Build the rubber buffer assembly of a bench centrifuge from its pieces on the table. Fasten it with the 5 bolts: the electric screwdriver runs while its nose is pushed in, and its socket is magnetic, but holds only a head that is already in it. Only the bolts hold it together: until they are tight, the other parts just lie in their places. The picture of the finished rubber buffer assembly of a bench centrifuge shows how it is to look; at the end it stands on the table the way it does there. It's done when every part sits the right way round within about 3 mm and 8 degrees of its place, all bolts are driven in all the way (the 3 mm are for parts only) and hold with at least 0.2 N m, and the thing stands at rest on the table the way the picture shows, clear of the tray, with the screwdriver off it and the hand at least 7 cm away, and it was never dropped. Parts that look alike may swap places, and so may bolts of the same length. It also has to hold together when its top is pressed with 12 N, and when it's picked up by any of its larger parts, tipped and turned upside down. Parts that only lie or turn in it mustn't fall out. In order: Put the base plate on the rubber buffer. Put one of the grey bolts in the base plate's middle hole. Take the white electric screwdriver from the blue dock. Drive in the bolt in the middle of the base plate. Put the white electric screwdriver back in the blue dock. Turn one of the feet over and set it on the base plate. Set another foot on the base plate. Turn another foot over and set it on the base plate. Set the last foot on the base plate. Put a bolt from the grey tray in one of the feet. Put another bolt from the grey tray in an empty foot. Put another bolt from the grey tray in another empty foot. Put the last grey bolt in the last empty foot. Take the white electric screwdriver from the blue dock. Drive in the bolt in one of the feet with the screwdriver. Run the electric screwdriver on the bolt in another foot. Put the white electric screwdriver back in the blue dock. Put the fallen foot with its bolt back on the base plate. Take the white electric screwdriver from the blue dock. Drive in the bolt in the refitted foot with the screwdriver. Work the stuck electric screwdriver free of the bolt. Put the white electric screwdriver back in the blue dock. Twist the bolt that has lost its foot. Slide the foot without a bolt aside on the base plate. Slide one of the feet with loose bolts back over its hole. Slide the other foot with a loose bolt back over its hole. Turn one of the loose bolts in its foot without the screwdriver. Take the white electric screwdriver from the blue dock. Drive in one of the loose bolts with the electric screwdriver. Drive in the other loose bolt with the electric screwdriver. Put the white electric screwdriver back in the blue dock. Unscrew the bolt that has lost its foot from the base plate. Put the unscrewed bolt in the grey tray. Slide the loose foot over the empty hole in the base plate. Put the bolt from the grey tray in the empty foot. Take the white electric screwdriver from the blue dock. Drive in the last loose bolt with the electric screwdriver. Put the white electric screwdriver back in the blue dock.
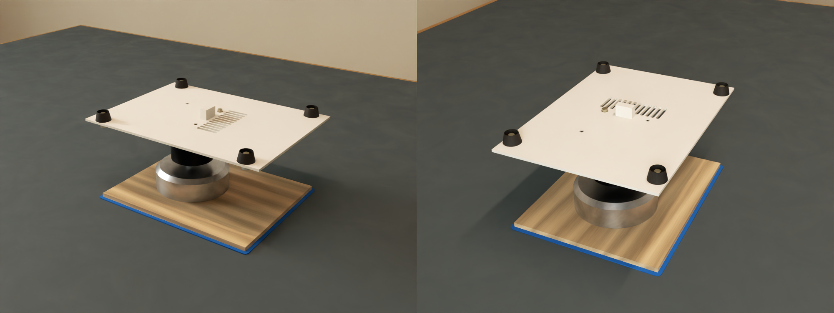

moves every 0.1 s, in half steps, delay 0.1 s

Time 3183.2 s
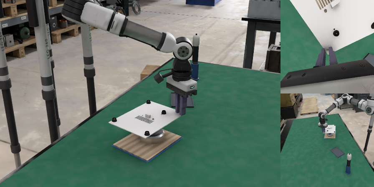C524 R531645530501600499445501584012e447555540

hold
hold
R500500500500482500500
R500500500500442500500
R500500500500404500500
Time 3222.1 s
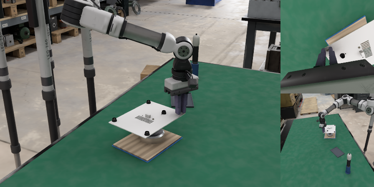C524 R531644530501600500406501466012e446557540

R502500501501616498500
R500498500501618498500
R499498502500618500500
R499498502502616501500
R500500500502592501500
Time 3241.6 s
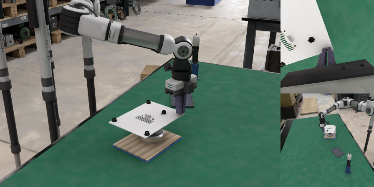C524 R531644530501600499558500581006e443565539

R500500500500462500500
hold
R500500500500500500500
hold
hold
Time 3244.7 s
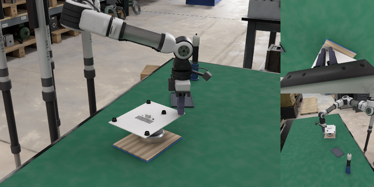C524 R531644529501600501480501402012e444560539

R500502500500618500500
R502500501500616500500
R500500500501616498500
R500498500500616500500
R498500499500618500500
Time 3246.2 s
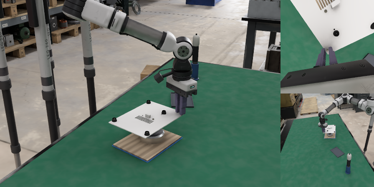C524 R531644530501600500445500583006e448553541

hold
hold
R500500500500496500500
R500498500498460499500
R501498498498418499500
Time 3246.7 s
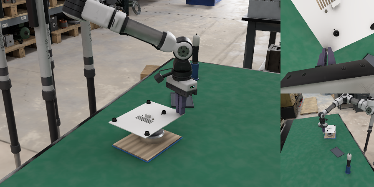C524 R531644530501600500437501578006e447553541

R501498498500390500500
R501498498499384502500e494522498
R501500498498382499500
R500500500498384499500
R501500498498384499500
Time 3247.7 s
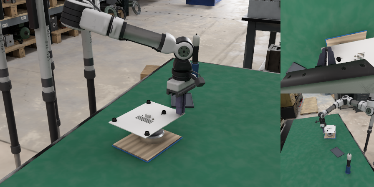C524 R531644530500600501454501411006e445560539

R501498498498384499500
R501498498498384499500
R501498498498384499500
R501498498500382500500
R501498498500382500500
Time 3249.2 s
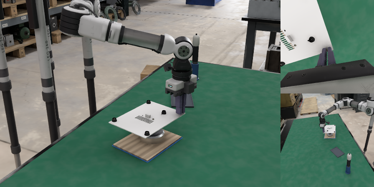C524 R531644530500600500557500582006e443566539

R501498498498466499500
hold
hold
hold
hold
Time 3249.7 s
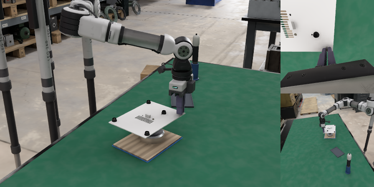C524 R531644530500600500544500590006e443566539

hold
hold
hold
R501498498498502499515
R501498498498502499506
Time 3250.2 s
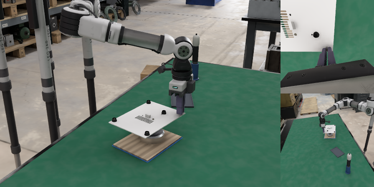C524 R531644530500600500544500590006e443566539

hold
hold
R500500500500500500500
hold
R499500502500508500500
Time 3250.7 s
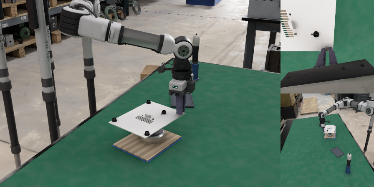C524 R532644530501600499544500590012e443565539

R500500503500546500500
R502500501500586500500
R502500501502610501500
R500500500503616500500
R500500500501616498500
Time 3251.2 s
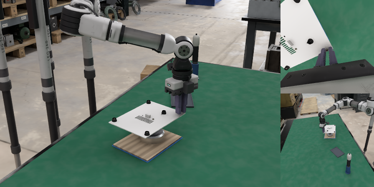C524 R532644530500600500591500541012e444564539

R498500499500616500500
R500500500500616500500
R500500500500618500500
R500500500501618498500e498500499
R498500499501618498500
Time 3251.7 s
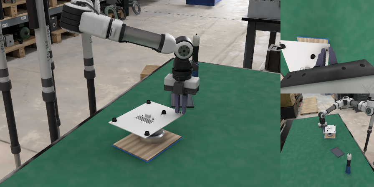C524 R532644530500600500589500454012e444563539

R498500499501616498500
R500504500500616500500
R502500501500616500500
R502498501500616500500
R500498500501616498500
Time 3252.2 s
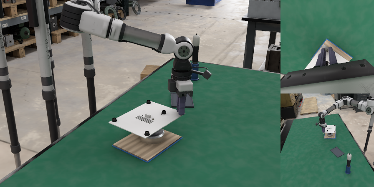C524 R532644530501600500498500400012e445561539

R500500500501618498500
R498500499500618500500
R501500498502616501500
R500500500501616498500
R500500500501618498500
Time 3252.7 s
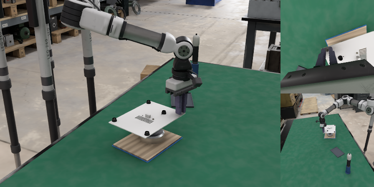C524 R532644530501600500415501448012e445559540

R500500500500618500500
R500500500502616501500
R500500500502616501500
R500500500501616498500
R500500500500616500500
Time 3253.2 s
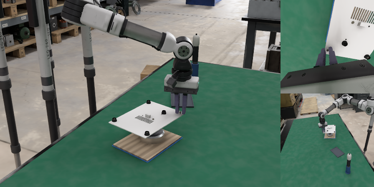C524 R531644530501600500410501545012e446555540

R499500502500610500500
R502498501500572500500
R500500500500530500488
hold
hold
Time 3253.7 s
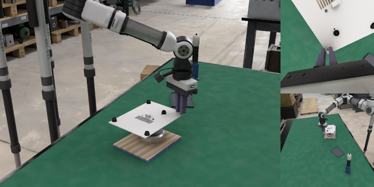C524 R531644530501600499445501583012e447553541

hold
hold
hold
R500500500500494500500
R500500500500456500500
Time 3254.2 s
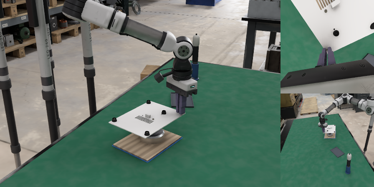C524 R531644530501600500443501582006e447553540

R501500498500414500500
R500500497500388500500
R500498497498384499500
R500500497498384499500
R500500497497384500500
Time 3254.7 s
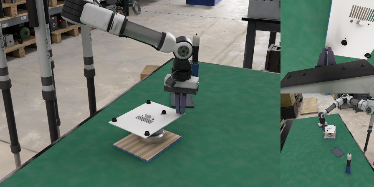C524 R531644530501600500400501510006e446556540

R501500498497384500500
R501500498498384499500
R501500498500382500500e494518498
R501500498498382499500
R501500498498384499500
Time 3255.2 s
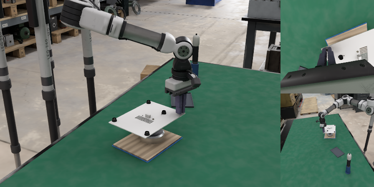C524 R531644530500600501439501421006e445560539

R502500497498384499500
R502500497498384499500
R501500498498382499500
R501500498498382499500
R501500498498384499500
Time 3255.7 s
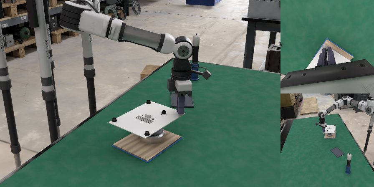C524 R531644530500600501534500406006e444562539

R503500500498384499500
R503500500498384499500
R503500500497382500500
R501500498500382500500
R501500498500382500500
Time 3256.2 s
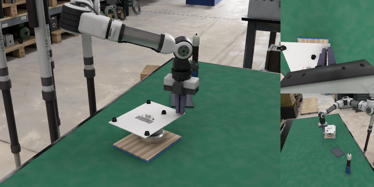C524 R531644530500600500598500479006e444563539

R503500500500384500500
R502500501498384499500
R500500500498384499500
R500500500498384499500
R500500500499390502500
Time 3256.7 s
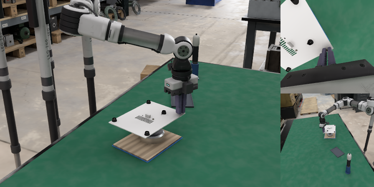C524 R531644530501600500571500571006e443564539

R500500500499428502500
R500500500500470500500
R500500500500494500500
hold
hold
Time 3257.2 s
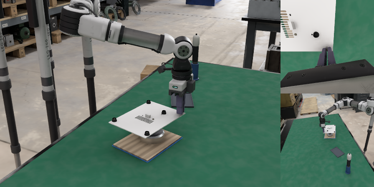C524 R531644530500600499544500590006e444565539

hold
hold
hold
hold
R500500500500500500514
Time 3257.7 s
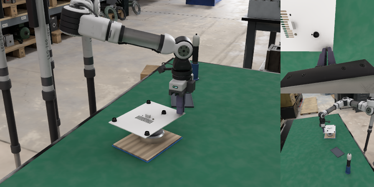C524 R531644530500600499544500590006e444565539

R500500500500500500506
hold
hold
R500500500500508500500
R500500500500544500500e497506500
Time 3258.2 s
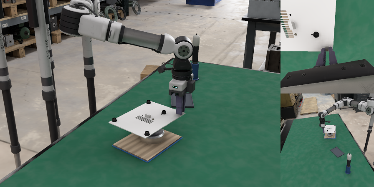C524 R531644530500600499546500589012e444565539

R500500500500586500500
R500500500501612498500
R500496500501616498500
R499500502501616498500
R500500500500616500500
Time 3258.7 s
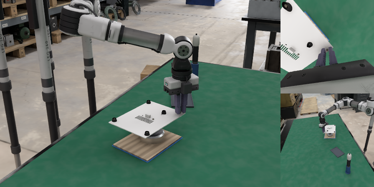C524 R531644530501600500597499522012e443564539

R500502500500618500500
R500500500500618500500
R500500500501616498500
R500500500501616498500
R500500500503616500500
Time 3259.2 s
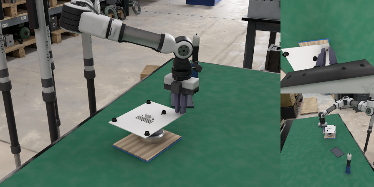C524 R532644530500600500571500429012e444562539

R500500500503616500500
R500500500500616500500e503498500
R500502500500618500500
R502502501500618500500
R501502498500616500500
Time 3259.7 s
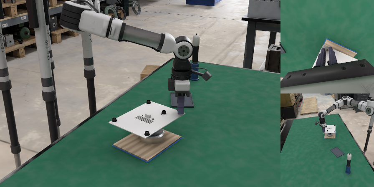C524 R531644530501600500478501402012e445561539

R501498498500616500500
R498498499501618498500
R500498500501618498500
R500500500500616500500
R502500501500616500500
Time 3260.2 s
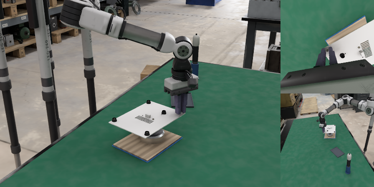C524 R531644530501600500406501466012e445558540

R500500500500616500500
R499500502501616498500
R500500500501616498500
R500500500503618500500
R500500500502610501500
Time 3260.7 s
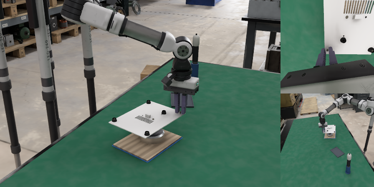C524 R531644530501600500421501562012e447554540

R500500500500572500500e503496500
R500500500500530500488
hold
hold
hold
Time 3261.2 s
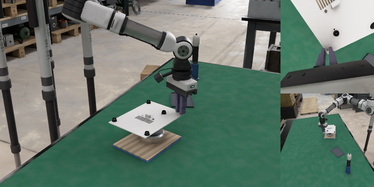C524 R531644530501600500445501583006e447554540

hold
hold
R501500498500492500500
R501500498500456500500
R501500498498414499500
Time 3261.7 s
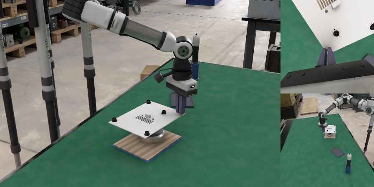C524 R531644530500600500436500577006e447554540

R501498498498390499500
R501498498498384499500
R501498498498382499500
R500500497498382499500
R500498497498384499500
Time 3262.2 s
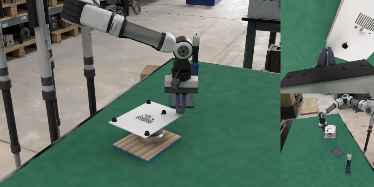C524 R531644530501600500401501489006e446557540

R501498498497384500500
R501498498497384500500
R500498497498382499500
R500498497500382500500
R501500498498382499500
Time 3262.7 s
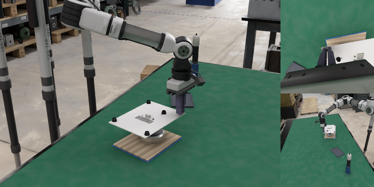C524 R531644530501600501456501410006e445560539

R500500500497384500500
R500500500498384499500
R501500498500384500500e496516499
R501500498500384500500
R501500498499384502500
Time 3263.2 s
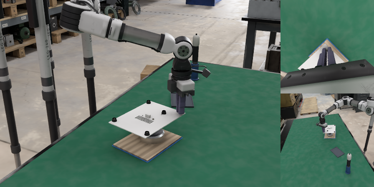C524 R531644530500600501552501414006e444563539

R501500498497382500500
R500502500498382499500
R500502500498384499500
R500500500500384500500
R501500498499382502500
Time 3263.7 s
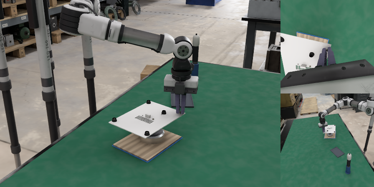C524 R531644530501600500600499498006e443564539

R501500498499382502500
R501500498497384500500
R501500498500384500500
R501500498500390500500
R501500498500428500500
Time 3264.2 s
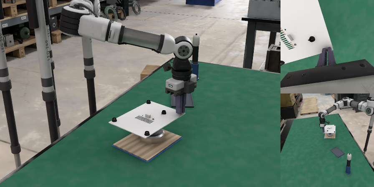C524 R531644530500600500556500583006e443565539

R500500500498470499500
hold
hold
hold
hold
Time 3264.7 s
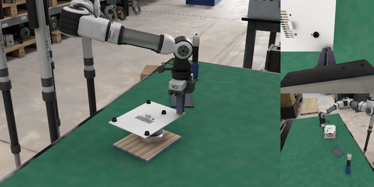C524 R531644530501600500544500590006e443565539

hold
hold
hold
R501500498500500500515
R501500498500500500508
